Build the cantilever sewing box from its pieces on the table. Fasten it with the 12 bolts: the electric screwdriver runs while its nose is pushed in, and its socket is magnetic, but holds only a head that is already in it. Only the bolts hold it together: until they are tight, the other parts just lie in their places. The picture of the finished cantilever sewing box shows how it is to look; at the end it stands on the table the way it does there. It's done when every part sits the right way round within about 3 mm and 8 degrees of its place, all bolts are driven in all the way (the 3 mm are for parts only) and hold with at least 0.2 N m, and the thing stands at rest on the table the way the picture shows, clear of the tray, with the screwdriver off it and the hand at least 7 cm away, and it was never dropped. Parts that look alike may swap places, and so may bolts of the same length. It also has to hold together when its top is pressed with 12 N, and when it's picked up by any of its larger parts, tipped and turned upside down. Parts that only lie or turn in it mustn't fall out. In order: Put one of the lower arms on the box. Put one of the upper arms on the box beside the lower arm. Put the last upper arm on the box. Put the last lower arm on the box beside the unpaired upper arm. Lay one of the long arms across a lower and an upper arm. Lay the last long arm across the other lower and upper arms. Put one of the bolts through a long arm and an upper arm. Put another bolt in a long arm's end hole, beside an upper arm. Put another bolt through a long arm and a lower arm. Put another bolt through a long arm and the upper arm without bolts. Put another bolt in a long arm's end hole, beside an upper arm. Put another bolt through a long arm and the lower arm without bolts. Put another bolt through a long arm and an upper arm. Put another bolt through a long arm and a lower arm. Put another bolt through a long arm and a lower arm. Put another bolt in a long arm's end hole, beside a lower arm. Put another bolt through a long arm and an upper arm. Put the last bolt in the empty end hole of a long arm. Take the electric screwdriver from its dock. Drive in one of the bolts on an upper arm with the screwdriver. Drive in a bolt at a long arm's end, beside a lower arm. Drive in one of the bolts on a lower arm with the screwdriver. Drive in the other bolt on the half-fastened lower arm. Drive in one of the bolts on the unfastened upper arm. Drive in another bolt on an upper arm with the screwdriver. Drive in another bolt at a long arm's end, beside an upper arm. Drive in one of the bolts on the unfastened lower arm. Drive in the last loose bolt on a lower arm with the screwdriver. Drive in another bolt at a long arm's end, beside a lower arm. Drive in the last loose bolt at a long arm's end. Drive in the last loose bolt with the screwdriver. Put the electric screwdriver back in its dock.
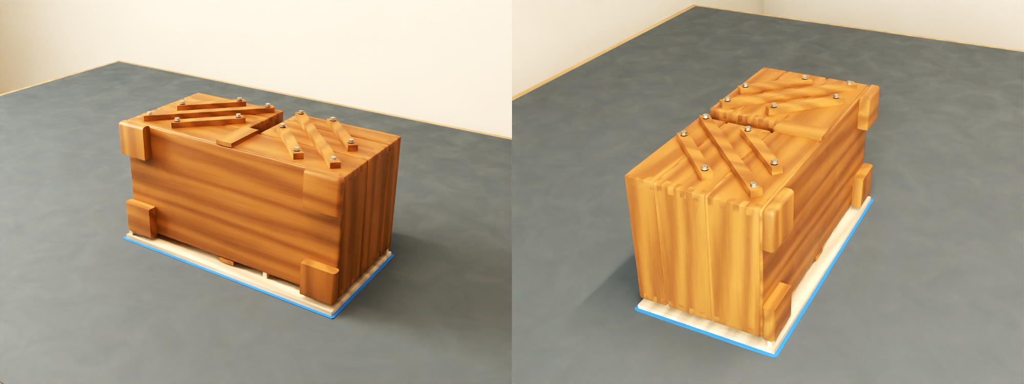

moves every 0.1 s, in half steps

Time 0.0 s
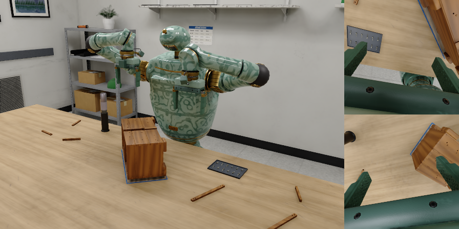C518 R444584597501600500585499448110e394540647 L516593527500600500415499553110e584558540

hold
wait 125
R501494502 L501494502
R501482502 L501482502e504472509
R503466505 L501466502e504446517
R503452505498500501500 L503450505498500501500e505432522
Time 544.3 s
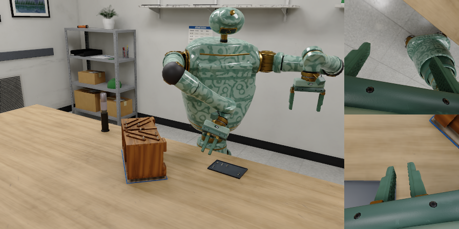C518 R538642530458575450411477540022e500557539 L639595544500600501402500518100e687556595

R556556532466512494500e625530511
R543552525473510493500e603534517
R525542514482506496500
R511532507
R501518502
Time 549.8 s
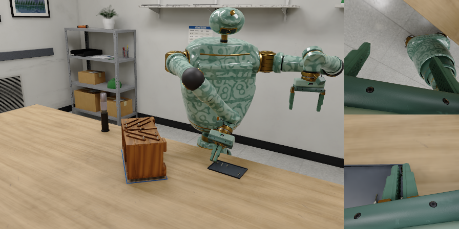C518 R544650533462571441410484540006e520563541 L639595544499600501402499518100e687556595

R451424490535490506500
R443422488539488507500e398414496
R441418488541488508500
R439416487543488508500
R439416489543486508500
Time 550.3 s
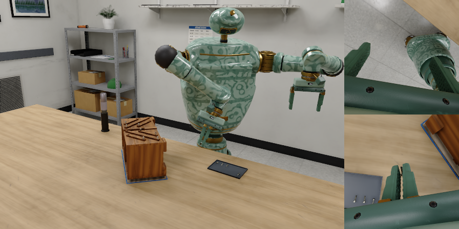C518 R529629530462586465408467520006e493541541 L639595544500600501402499518100e687557595

R438418491543486508500
R435422497543486508500
R429428505546486507500
R422440524549484501500
R418456542552482498500e417490546
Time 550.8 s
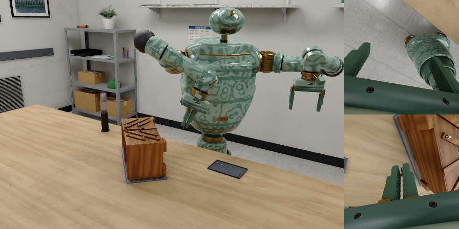C518 R510610532462592496408462491006e471528551 L639595544499600501402499518100e687557595

R416474558548482495500e407522544
R415492570545484494500e406538547
R416502576543484492500e411546553
R419508579545484492500e419556557
R420502575543486492500e426554558 Le500498500
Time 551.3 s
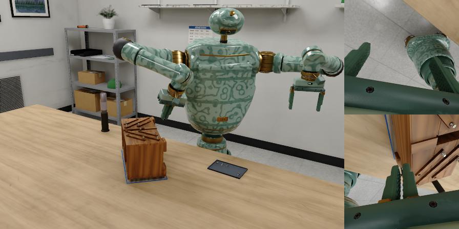C518 R489609551467590527409478464006e447537565 L639595544500600501402500518100e687557595

R421502573543486492500e434554562
R428500567537486492500
R442512560532488495500e465534545
R465514535521492497500
R484522515
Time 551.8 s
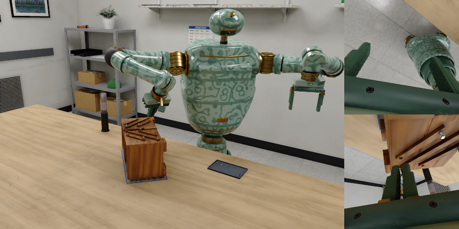C518 R474611564469583547413495451006e434548579 L639595544500600501402499518100e688557595

R495516503
R500508502
hold
hold
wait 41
R498504500
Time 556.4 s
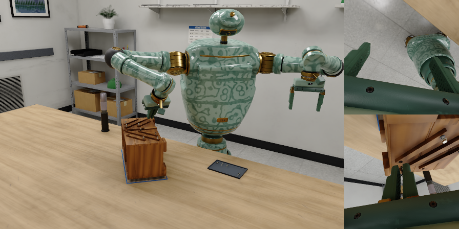C518 R474613564469582547413495451006e434548578 L639595544500600501402499518100e687557595

R498508500
R498508500e498512500
R500506500
R500506502
R500504502
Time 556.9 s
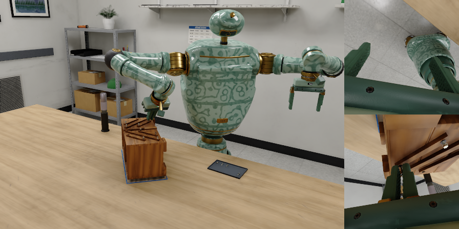C518 R474615564469582548413495451006e434550578 L639595544500600501402499518100e688557594

R500504502e498512500
R500506500
hold
R500500500
hold
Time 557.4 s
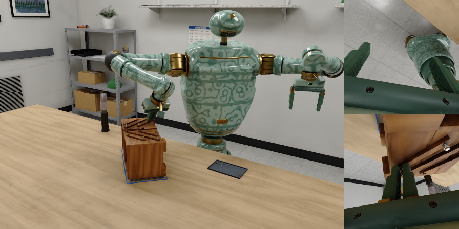C518 R474616564469582547413495451006e434552578 L639595544500600501402500518100e688558594

hold
hold
hold
hold
hold
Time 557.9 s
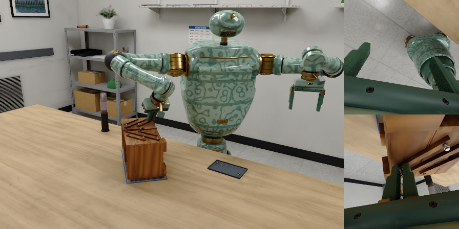C518 R474616564469582548413495451006e434552578 L639595544500600501402499518100e688558594

hold
hold
hold
hold
hold
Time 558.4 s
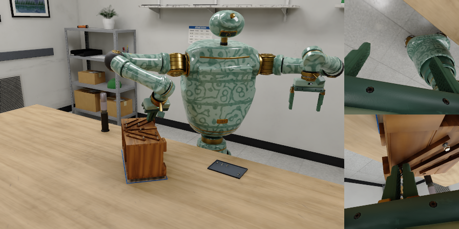C518 R474616564469582548413495451006e434552578 L639595544500600501402499518100e688558594

hold
hold
hold
hold
hold
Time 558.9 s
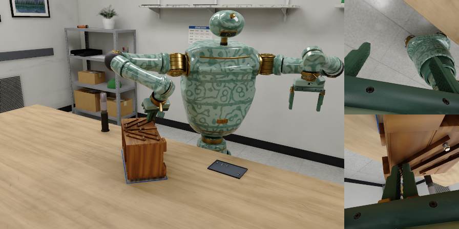C518 R474616564469582548413495451006e434552578 L639595544500600501402499518100e688558594

hold
hold
hold
hold
hold
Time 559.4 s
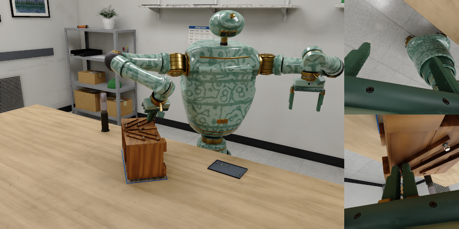C518 R474616564469582548413495451006e434552578 L639595544500600501402499518100e688558594

hold
hold
hold
hold
hold
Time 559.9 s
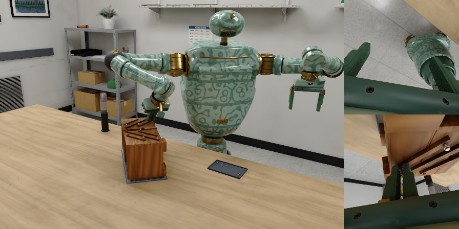C518 R474616564469582548413495451006e434552578 L639595544500600501402499518100e688558594

hold
hold
hold
hold
hold
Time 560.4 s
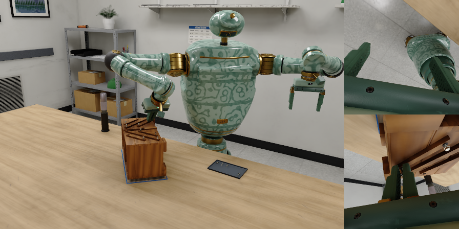C518 R474616564469582548413495451006e434552578 L639595544500600501402499518100e688558594

hold
hold
hold
R500500500
Re498510501
